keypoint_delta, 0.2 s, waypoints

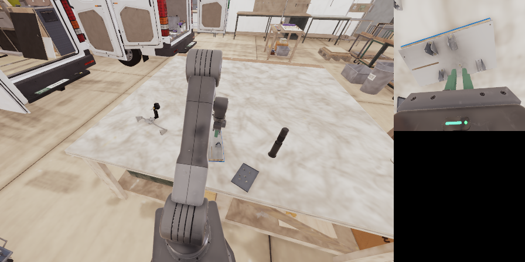R 123 660 679, -3 100 1, 23 -1 97, 13. Base. Camera 736, 0 68 73, 100 0 0

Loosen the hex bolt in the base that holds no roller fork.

R491518504495500501503500499 B500500500
